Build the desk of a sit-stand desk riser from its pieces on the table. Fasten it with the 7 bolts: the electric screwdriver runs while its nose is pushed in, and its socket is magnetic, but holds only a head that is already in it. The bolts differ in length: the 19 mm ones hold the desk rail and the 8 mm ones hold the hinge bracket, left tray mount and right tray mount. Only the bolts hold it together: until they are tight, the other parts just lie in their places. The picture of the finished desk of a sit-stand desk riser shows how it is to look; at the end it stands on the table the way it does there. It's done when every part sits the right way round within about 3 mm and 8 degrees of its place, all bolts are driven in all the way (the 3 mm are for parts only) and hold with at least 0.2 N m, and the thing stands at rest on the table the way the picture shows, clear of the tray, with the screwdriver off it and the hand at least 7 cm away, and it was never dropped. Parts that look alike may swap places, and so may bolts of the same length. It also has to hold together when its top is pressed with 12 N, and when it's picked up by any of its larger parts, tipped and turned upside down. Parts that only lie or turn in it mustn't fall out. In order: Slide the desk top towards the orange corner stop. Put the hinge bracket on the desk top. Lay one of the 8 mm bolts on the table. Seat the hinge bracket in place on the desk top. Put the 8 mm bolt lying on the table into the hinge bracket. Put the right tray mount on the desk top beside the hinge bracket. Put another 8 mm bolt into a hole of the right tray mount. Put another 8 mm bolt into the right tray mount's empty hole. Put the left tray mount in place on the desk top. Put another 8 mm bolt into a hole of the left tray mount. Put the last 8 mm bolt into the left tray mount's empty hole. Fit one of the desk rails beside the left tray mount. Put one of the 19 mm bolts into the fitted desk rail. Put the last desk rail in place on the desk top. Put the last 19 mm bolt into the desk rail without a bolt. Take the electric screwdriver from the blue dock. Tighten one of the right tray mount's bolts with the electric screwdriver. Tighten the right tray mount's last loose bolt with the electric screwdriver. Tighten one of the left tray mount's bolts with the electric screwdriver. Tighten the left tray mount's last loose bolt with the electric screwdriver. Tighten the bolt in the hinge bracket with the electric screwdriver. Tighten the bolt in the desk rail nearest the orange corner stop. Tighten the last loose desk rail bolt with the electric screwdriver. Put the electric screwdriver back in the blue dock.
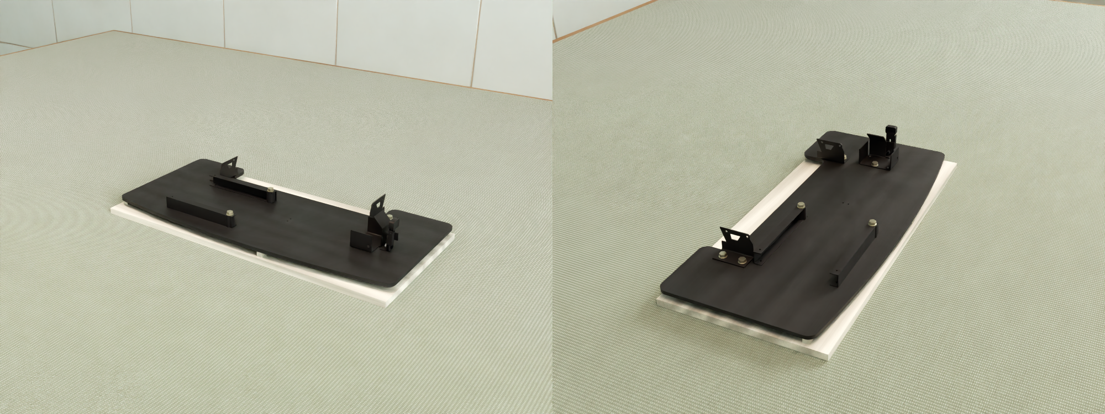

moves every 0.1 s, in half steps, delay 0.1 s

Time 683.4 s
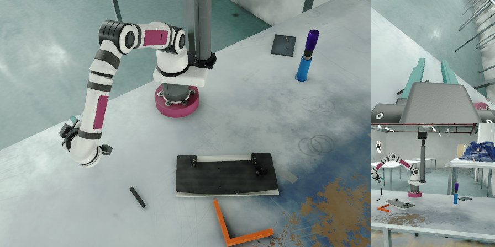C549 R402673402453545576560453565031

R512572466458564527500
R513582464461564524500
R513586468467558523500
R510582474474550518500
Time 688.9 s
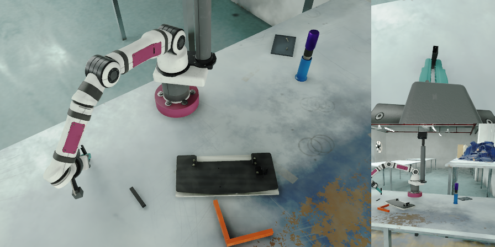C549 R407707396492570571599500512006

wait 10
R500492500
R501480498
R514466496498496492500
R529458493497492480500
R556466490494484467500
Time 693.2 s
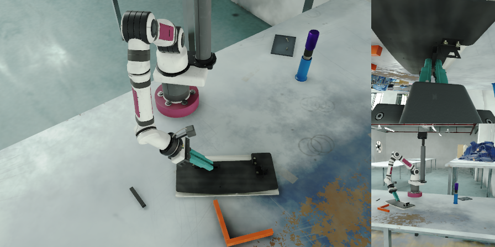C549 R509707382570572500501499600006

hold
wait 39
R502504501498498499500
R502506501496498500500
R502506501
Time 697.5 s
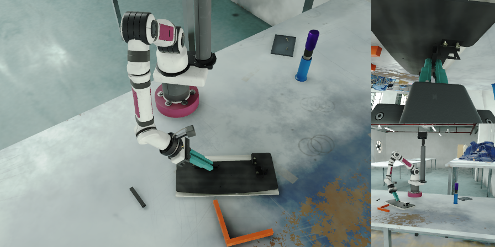C549 R509708382570572499500501600006

hold
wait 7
R498502499
R498504499
hold
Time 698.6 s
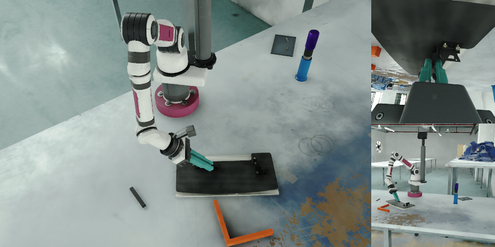C549 R509708382569572499500501600006

hold
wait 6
R500500500500500500510
hold
hold
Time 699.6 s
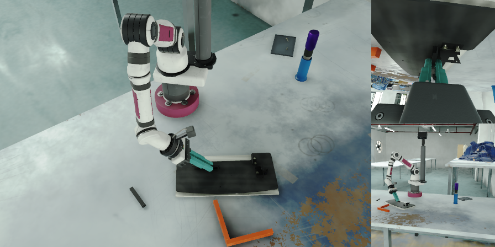C549 R509709382569572499500501600016

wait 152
R497498501
R491490500
R488478500
R489468503500496500500
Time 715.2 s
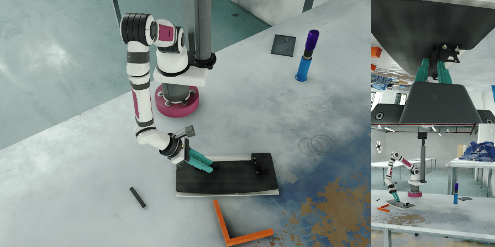C549 R508708382570572499500501600016

R503466506501492498500
R536476513502486497500
R568486522502482497500
R587492533503478495500
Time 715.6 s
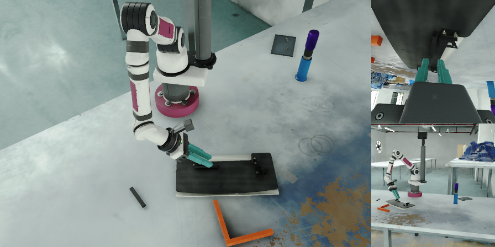C549 R510702383570571503495501600016

R597494541503476495500
R599496549505476496500
R597496557505476496500
R595496563504474493500
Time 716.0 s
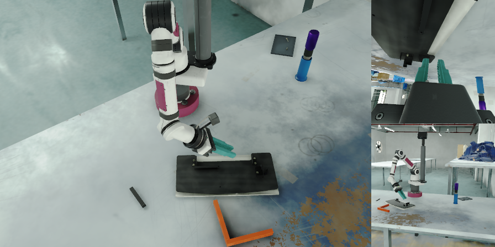C549 R531701393569570518477498597016

R590496569504474493500
R581496576505476496500
R574496581505476496500
R572496584505476496500
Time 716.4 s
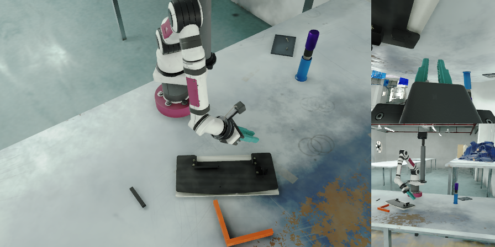C549 R547700405567568530462497592016

R569496589505474496500
R561496592506474497500
R553496597506474497500
R547496600506476497500
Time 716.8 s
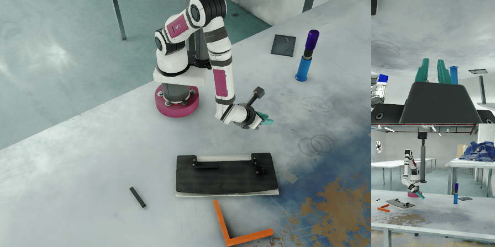C549 R563699425560565546443495582016

R543496602506476497500
R539498607505476498500
R532498610505474498500
R525498610505476498500
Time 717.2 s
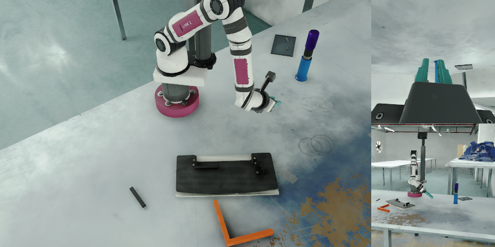C549 R570699444553563556432493573016

R524500605506478497500
R527502603506482497500
R533502597506486497500
R539502593506490497500
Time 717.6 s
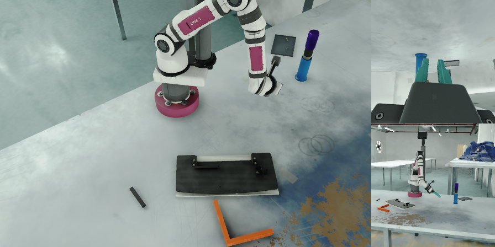C549 R576699466544561566421491561016

R545504592507492495500
R544504593507494495500
R540504596507494495500
R535502598507494495500
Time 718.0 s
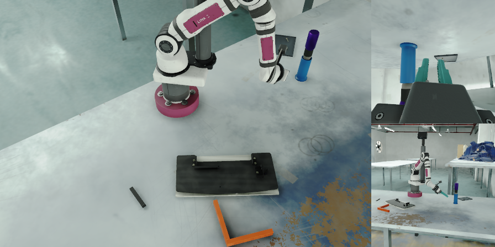C549 R585700485541557571417491555016

R531502600508494493500
R527504603508494493500
R530508602508492493500
R534510599507490488500
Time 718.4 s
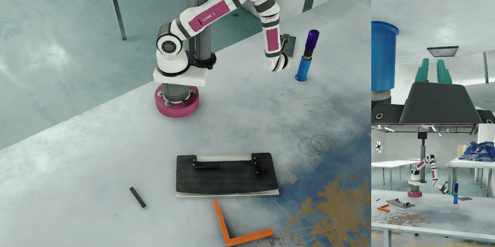C549 R592700509539552577414491550016

R534510595506488485500
R532508587506490485500
R528512573508490486500
R519522552506494490500
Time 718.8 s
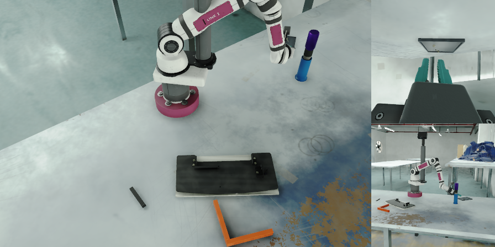C549 R598702526537546581410497543016

R512530532503496495500
R506528515
R503522504
R501510498501502498500
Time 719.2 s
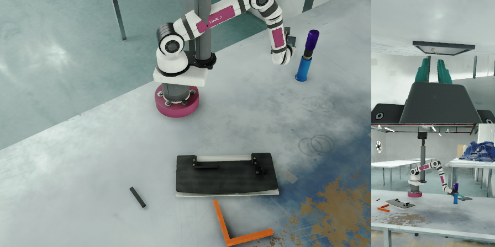C549 R601708534535542584408499539016

hold
hold
R500502500
hold
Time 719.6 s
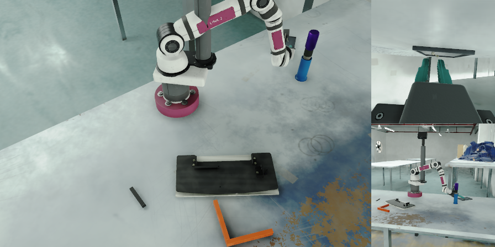C549 R601708533536541584408500539016

hold
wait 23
R501502503
R503506504498502499500
R504508505
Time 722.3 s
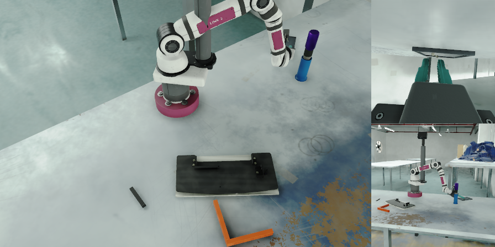C549 R602709534536542583408500540016

R503508504
R502506505
R501506503
R501506503
